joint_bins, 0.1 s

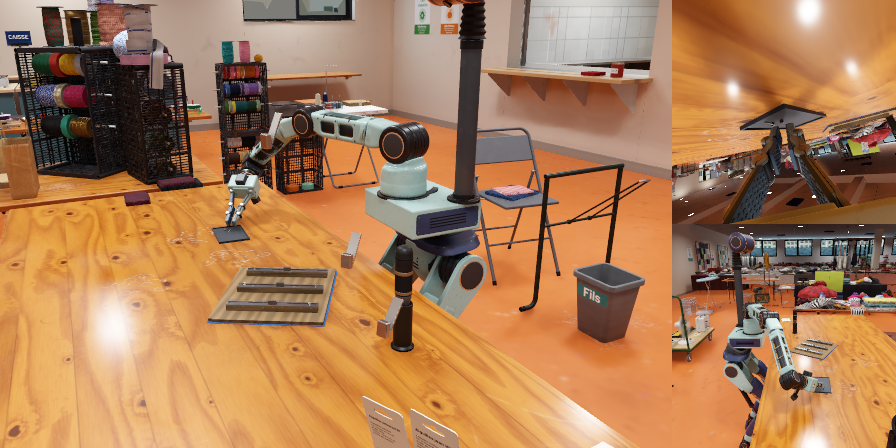R joints 66 80 -5 45 52 96 43, 424 -422 36, 51 70 -50, -81 59 0, 10. Torso joints 305. Base. Camera 881 1400 620, -39 -86 -31, -91 42 -2

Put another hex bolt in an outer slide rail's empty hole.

128 129 128 127 128 127 128 19 128 128 128 128
